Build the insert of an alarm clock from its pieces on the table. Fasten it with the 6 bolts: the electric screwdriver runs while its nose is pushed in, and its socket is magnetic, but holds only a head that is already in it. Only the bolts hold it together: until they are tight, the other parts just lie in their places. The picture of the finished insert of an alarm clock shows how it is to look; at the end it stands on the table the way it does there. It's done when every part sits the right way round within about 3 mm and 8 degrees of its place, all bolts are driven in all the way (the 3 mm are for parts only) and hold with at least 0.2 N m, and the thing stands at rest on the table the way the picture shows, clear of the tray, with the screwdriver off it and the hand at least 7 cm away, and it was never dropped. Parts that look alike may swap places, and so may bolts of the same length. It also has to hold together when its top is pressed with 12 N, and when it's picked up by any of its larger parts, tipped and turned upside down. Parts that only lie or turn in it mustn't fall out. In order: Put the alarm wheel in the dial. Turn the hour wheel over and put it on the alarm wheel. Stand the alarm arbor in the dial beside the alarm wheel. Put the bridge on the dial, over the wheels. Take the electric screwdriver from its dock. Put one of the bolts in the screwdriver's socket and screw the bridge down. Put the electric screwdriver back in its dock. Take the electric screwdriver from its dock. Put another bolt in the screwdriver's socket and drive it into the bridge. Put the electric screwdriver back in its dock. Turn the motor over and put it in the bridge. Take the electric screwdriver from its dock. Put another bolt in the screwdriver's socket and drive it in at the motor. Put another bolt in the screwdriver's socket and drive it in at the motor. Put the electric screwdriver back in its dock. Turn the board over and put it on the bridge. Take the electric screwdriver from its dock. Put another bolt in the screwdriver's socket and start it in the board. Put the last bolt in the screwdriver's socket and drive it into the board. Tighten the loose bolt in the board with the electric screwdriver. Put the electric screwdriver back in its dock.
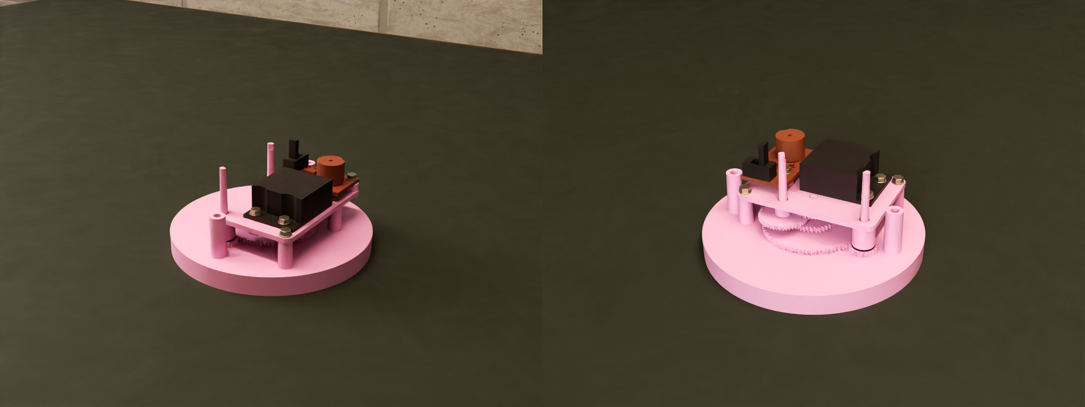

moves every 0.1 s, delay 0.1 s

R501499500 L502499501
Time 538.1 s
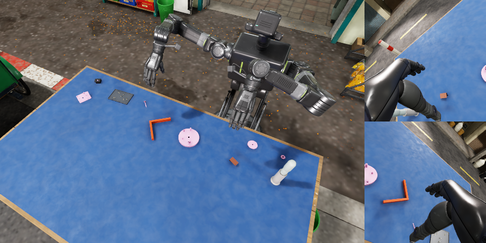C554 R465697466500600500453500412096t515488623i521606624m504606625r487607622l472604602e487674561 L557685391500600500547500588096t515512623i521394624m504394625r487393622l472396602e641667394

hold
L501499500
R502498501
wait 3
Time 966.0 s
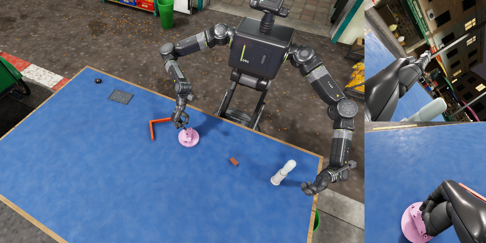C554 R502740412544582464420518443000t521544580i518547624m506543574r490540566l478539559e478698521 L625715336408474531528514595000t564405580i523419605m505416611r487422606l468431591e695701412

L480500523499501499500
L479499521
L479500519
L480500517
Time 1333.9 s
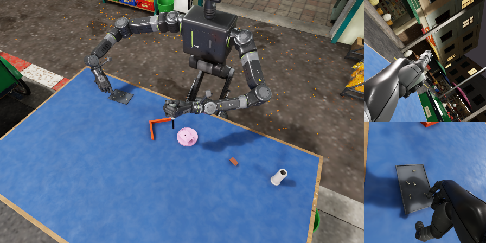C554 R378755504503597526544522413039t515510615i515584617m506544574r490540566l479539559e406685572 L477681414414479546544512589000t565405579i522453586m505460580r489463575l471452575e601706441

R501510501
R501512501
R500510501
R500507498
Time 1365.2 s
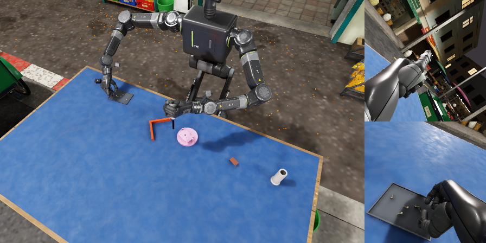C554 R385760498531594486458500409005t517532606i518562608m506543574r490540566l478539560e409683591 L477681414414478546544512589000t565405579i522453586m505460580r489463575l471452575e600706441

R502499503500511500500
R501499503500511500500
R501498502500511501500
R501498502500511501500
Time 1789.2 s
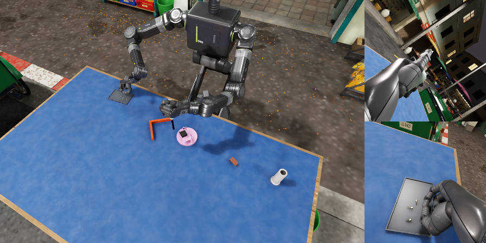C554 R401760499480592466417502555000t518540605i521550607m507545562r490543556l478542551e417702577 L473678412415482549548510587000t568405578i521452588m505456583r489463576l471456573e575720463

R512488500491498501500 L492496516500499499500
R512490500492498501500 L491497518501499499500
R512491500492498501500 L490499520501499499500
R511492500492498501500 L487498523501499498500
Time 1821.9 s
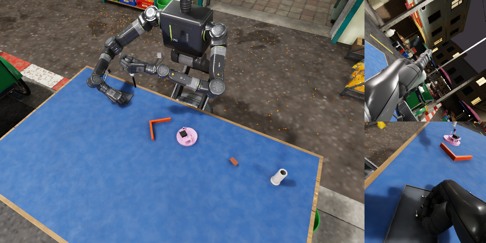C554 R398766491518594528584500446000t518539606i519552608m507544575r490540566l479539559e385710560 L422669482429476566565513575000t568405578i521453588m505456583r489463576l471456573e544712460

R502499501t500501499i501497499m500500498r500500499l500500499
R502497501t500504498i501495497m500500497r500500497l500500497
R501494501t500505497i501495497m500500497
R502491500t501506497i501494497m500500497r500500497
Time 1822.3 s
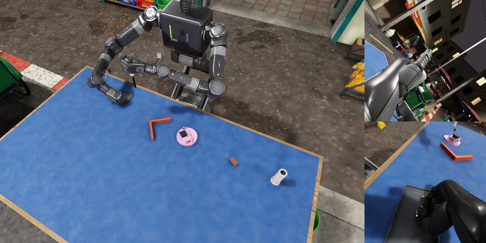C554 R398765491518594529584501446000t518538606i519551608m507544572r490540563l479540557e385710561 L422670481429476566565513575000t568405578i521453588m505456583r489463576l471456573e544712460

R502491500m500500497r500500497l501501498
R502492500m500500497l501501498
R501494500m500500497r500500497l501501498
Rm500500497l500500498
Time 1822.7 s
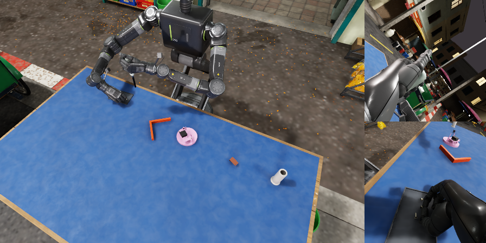C554 R398763491518594529584500446000t518538606i521551608m507544568r490540560l479540555e384709561 L422669482429476566565513575000t568405578i521453588m505456583r489463576l471456573e544712460

Rm500500497r500501497l500500498
Rm500500497l500500498
Rm500500497r500501498l500501498
Rm500501498r500501498
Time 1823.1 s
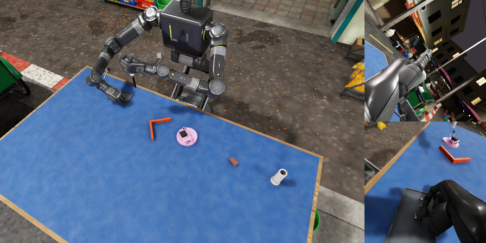C554 R398763491518594529584500446000t518538606i521551608m507544564r490541557l479541552e384709561 L422669482429476566565513575000t568405578i521453588m505456583r489463576l471456573e544712460

Rm500501498
Rr500501499
Rr499501499
hold
hold
Rr500501500
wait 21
Rt502507496
hold
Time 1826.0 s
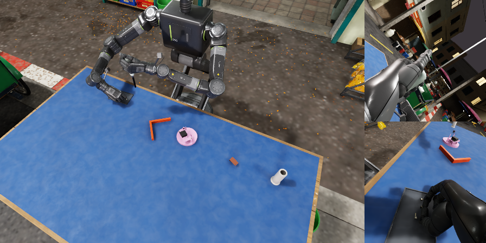C554 R398763491518594529584500446000t518538606i521551608m507545562r490543556l478541551e384709561 L422669482429476566565513575000t568405578i521453588m505456583r489463576l471456573e544712460

hold
hold
hold
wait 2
R502496500500500499500 L503500502498501500500
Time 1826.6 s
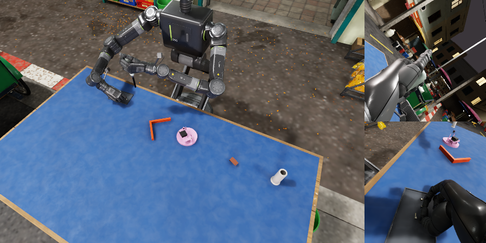C554 R398763491518594529584500446000t519538606i521551608m507545562r490543556l478541551e384709561 L422669482429476566565513575000t568405578i521453588m505456583r489463576l471456573e544712460

R504492499500501499500 L506503504497502502500
R505489498501502498500 L509508508494504503500
R506486498501503498500 L512512512491507504500
R507485497501504497500 L516515516489509506500
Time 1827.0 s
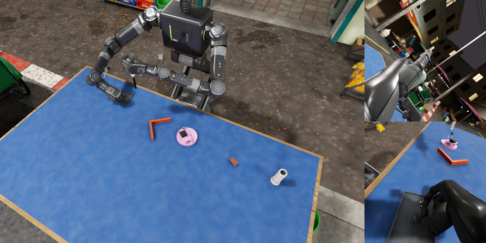C554 R400759490521593529583499444000t519538606i521551608m507545562r490543556l478541551e384708561 L425673485434479572568521570000t568405578i521453588m505456583r489463576l471456573e547714460

R507486497502504497500 L518518518487510507500
R508489497502504497500 L518520519486510508500
R509491496502504497500 L519521518486511508500r500499494
R510491496502505496500 L519522519486511508500
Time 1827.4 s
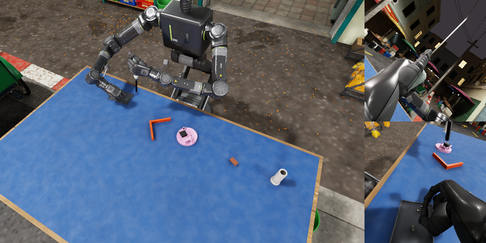C554 R403754488527592530579497439000t519538606i521551608m507545562r490543556l478541551e384708561 L433682493447486584574541554000t568405578i521453588m505456583r489463576l471456573e551717462

R510490496502505496500 L519521519486511507500
R510490496502505496500 L519522520486511507500
R510490496502505496500 L518522519486511508500
R510491496502505497500 L518521519486511508500e499505503
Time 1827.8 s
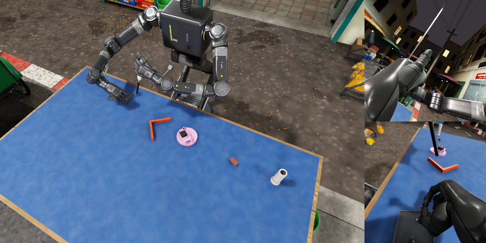C554 R407751486535589530574494434000t519538606i521551608m507545562r490543556l478541551e384708561 L441693501461498592575558533000t568405578i521453588m505456583r489463576l471456573e553718463

R510492496502505497500 L520519520485511508500
R510492496502504496500 L520519520485511508500
R511492496502504496500 L518520520486511508500
R510491496502505496500 L517520520486511508500
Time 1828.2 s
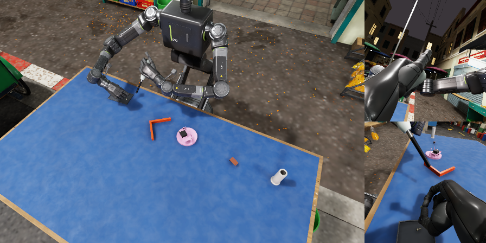C554 R411748484541586531570492429000t519538606i521551608m507545562r490543556l478541551e384709560 L449702509475513596570570508000t568405578i521453588m505456583r489463576l471456573e553720464

R509491496502505497500 L519519520485511508500
R508491496502505497500 L521519520485511508500
R509491495502505496500 L521519519486511507500
R510492496502505496500 L517517516488509506500
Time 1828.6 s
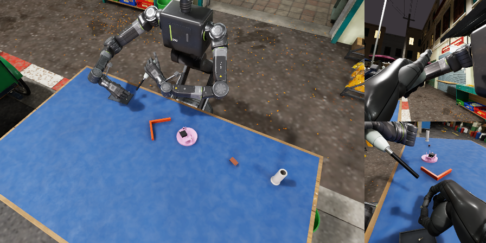C554 R414744482548583530564491423000t519538606i521551608m507545562r490543556l478541551e384709560 L457712518488530595562577483000t568405578i521453588m505456583r489463576l471456573e552719463

R510492496502505496500 L510514513490508506500
R509492496502505497500e499498500 L503512507492505504500
R509492496502504497500 L496510499495503502500
R508492497501504497500 L492508494
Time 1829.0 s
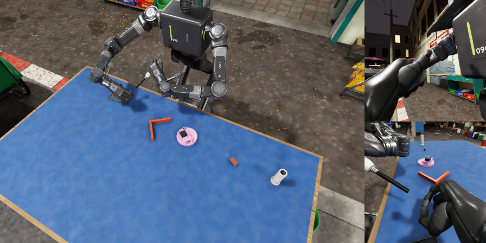C554 R418741480554579529558490419000t519538606i521551608m507545562r490543556l478541551e384709561 L459718520493539592555578471000t568405578i521453588m505456583r489463576l471456573e549718463

R507493498501504497500 L491507493
R505495499 L493504495499500501500
hold
hold
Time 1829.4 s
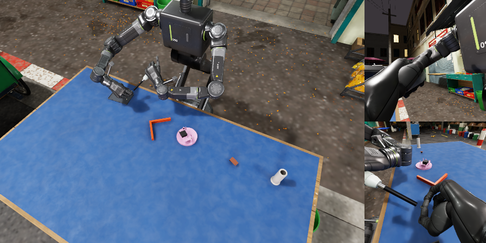C554 R420739479557577528555489417000t519538606i521551608m507545562r490543556l478541551e384709561 L456721518494539592555578470000t568405578i521453588m505456583r489463576l471456573e546719464

R501498500
hold
hold
R501499501 L501499500
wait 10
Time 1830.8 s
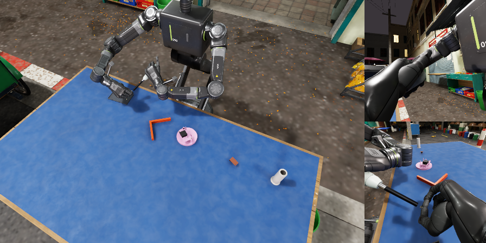C554 R420739480557577528555489417000t519538606i521551608m507545562r490543556l478541551e384709561 L456721518493539592555578470000t568405578i521453588m505456583r489463576l471456573e546719464

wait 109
L500497500
L498494501500499499500
L495492501500498497500
L495492501500497496500
L495492501501497496500
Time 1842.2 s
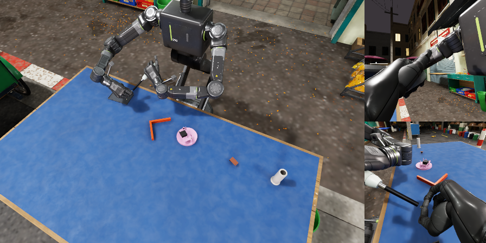C554 R420739480557577528555489417000t519538606i521551608m507545562r490543556l478541551e384709561 L454718518493539592559576472000t568405578i521453588m505456583r489463576l471456573e545718463

L495492501501497497500
L494493502501498497500
L494493502501498497500
L496495502500498497500
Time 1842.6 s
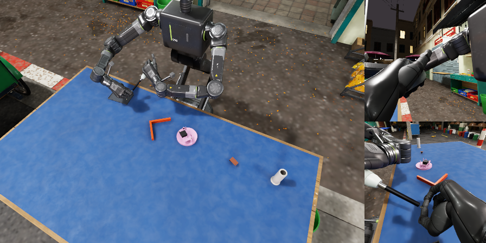C554 R420739480557577528555489417000t519538606i521551608m507545562r490543556l478541551e384709561 L451716519492537593564573476000t568405578i521453588m505456583r489463576l471456573e544717463

L499496501
hold
hold
hold
hold
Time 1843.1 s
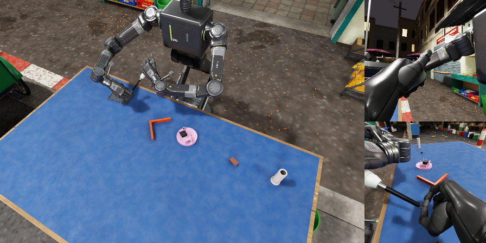C554 R420739480557577528555489417000t519538606i521551608m507545562r490543556l478541551e384709561 L450715519491537592565572477000t568405578i521453588m505456583r489463576l471456573e544716462

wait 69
L501499501
L500500501
L500500499
L500499498
L500498499
L500498500
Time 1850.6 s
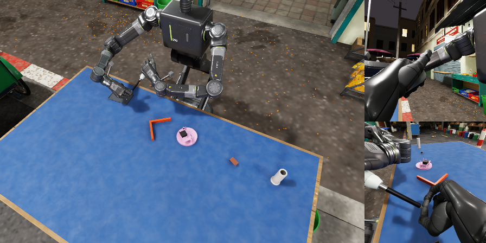C554 R420739480557577528555489417000t519538606i521551608m507545562r490543556l478541551e384709561 L449716519491537592565572477000t568405578i521453588m505456583r489463576l471456573e543716462

L500499500
hold
hold
hold
hold
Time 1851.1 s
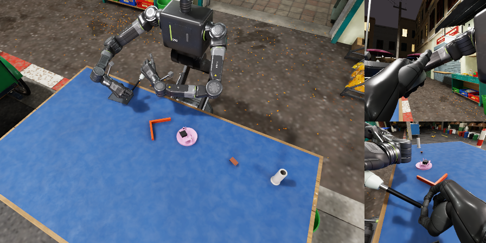C554 R420739479557577528555489417000t519538606i521551608m507545562r490543556l478541551e384709561 L449716519491537592565572477000t568405578i521453588m505456583r489463576l471456573e543716462

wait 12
L502499500498502499500
L503501499496504496500
L503501499494505495500
L504502499493506495500
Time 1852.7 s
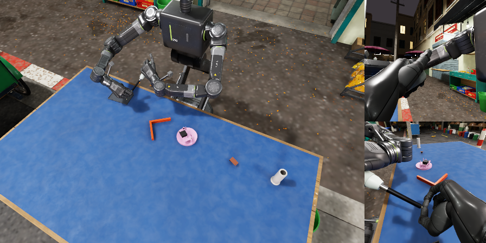C554 R420739479557577528555489417000t519538606i521551608m507545562r490543556l478541551e384709561 L450717518497541591567568471000t568405578i521453588m505456583r489463576l471456573e542713461

L504501499493506495500
L504500499494506495500
L503500500494505495500
L503500500493505495500
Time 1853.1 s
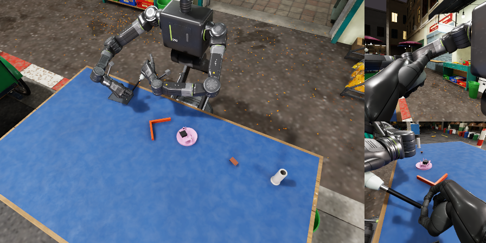C554 R420739480557577528555489417000t519538606i521551608m507545562r490543556l478541551e384709561 L451718518507549587569560460000t568405578i521453588m505456583r489463576l471456573e539707458

L504500499493506495500
L504499498494506495500
R501499500500500500500 L505499499494506495500
L505499500494505495500
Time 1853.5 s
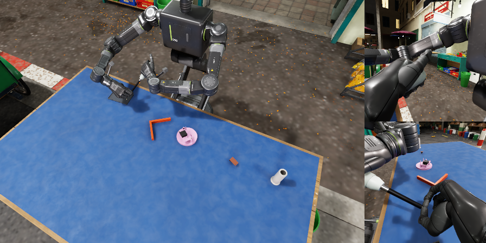C554 R420739480557577528555489417000t519538606i521551608m507545562r490543556l478541551e384709561 L453719517518556581570551449000t567405578i521453588m505456583r489463576l471456573e535701457

L504499500494505495500
L504499499494506495500
L504499499494506495500
L504499499493506495500
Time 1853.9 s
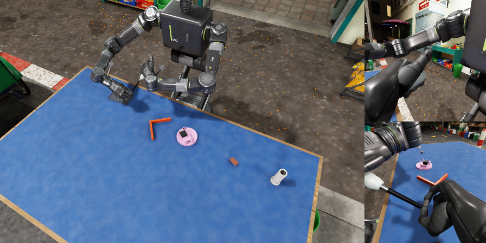C554 R420739480557577528555489417000t520538606i521550608m507545562r490543556l478541551e384709561 L454719516529560574569541440000t567405578i521453588m505456583r489463576l471456573e531696456

L503499500495504496500l500500498
Lr500499494
hold
hold
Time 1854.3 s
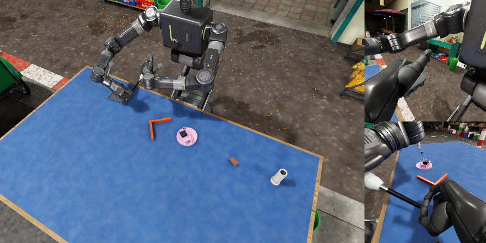C554 R420739479557577528555489417000t520538606i521551608m507545562r490543556l478541551e384709561 L455719515534562571568536436000t567405578i521453587m505457583r489463576l471457573e529693456

hold
Lm500500494
hold
hold
Li500501494
hold
Ll500500498
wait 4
L502499500499501500500
L502499499497503498500
L502499498495504496500
L503499497494505495500
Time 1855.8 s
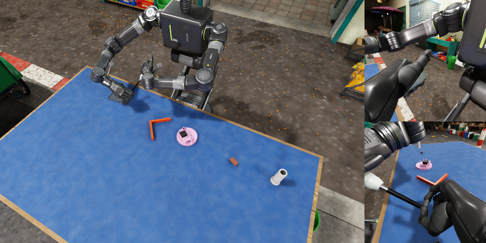C554 R420739479557577528555489417000t520538606i521551608m507545562r490543556l478541551e384709561 L455719515538564567567532433000t567405578i521453587m505457583r489463576l471457573e527691456

L503499497494506495500
L503498497494505495500
L502498498494505495500
R502498501 L503498499494505495500
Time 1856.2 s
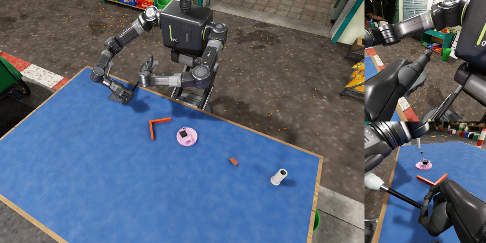C554 R420739479557577528555489417000t519538606i521551608m507545562r490543556l478541551e384709561 L456719513548565559563521425000t567405578i521453587m505457583r489463576l471457573e523687457

L503499498493505495500
L503498498493506495500
L503498497494506495500
L503498498494505495500
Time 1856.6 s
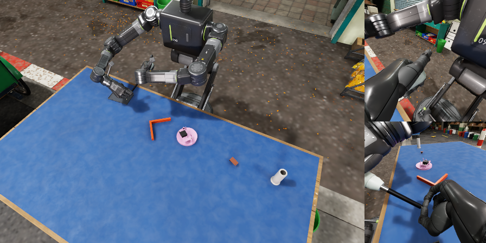C554 R420739479557577528555489417000t519538606i521551608m507545562r490543556l478541551e384709561 L458719512557566548558509419000t567405578i521453587m505456583r489463576l471457573e518682458

L503498498494505495500
Rt501506497 L503497497494505495500
L503497497494505495500
L503498498493505495500
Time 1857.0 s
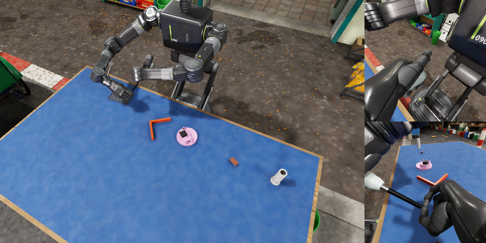C554 R420739479557577528555489417000t519538606i521551608m507545562r490543556l478541551e384709561 L459719510566565538552498415000t567405578i521453587m505456583r489463576l471457573e513678460

L502498498494504496500
L502498499497502498500
hold
Ll500501498
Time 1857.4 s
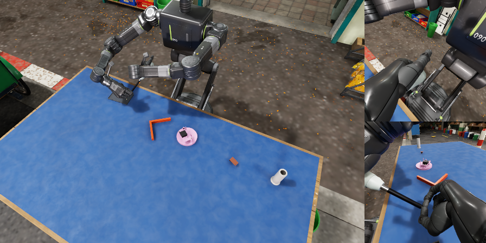C554 R420739479557577528555489417000t519539606i521551608m507545562r490543556l478541551e384709561 L459719509570564532548491413000t567405578i521453587m505456583r489463576l471457573e511677462

hold
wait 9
Ri500494496
Ri500495496
Rt501504498i500496497
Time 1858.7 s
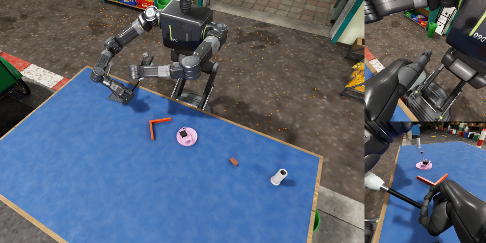C554 R420739479557577528555489417000t519538606i520551608m507545562r490543556l478541551e384709561 L459719509570564532548492413000t567405578i521453587m505457583r489463576l471457572e511677462

Rt500503498i500497498m500500501
Rm500500502r500499501l500500501
Rt500502499i500498499m500499503r500499502
Rm500499503r500499503l501499502
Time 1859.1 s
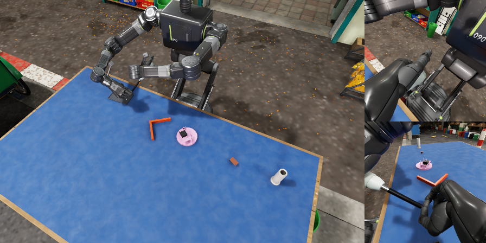C554 R420739479557577528555489417000t519538606i519551608m507545564r490542557l478541552e384709561 L459719509570564532548492413000t567405578i521453587m505457583r489463576l471457572e511677462

Rm500499503l501499502
Rt499501499m500500503r500499502l501499502
Ri500499499r500499502
Rm500500502l500500502 L501498501
Rr500500502 L502497502
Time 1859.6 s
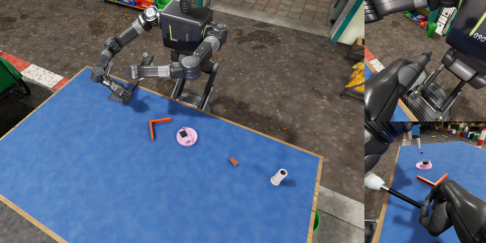C554 R420739479557577528555489417000t518538606i519551608m507544568r490541560l479540555e384709561 L459719509570564532548492413000t567405578i521453587m505457583r489463576l471457572e511677462

Rl500500501 L503496503
L504496503
Rm500500501 L504496503
L504496503
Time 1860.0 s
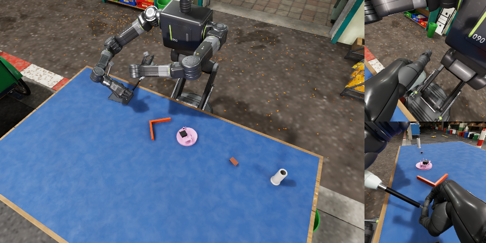C554 R420739480557577528555489417000t518539606i519551608m507543569r490541562l479540556e384709561 L460718511570564532548491413000t567405578i521453587m505457583r489463576l471457572e512676461

L503496503
L503497503
L502497502
hold
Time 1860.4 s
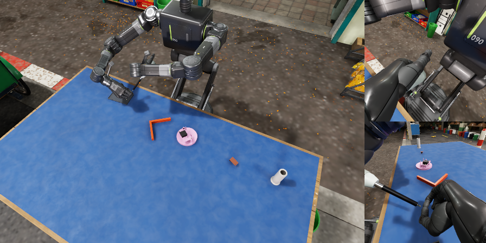C554 R420739480557577528555489417000t518539606i519551608m507543570r490541562l479540556e384709561 L461717512570564533549491413000t567405578i521453587m505457583r489463576l471457572e512675461

hold
Rl500500501
hold
hold
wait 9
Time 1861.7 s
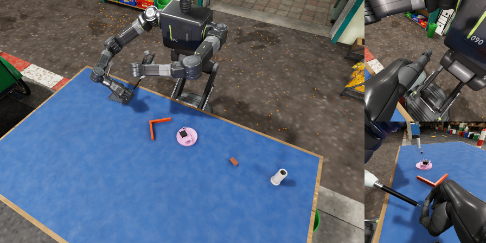C554 R420739479557577528555489417000t518539606i519551608m507543570r490541562l478540557e384709561 L461717512570564533549491413000t567405578i521453587m505457583r489463576l471457572e512675461

hold
hold
hold
hold
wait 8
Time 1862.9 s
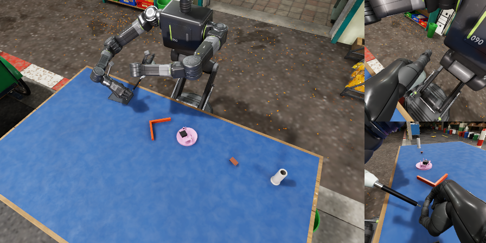C554 R420739479557577528555489417000t518539606i519551608m507543570r490541562l478540557e384709561 L461717512570564533549491413000t567405578i521453587m505457583r489463576l471457572e512675461

hold
hold
hold
hold
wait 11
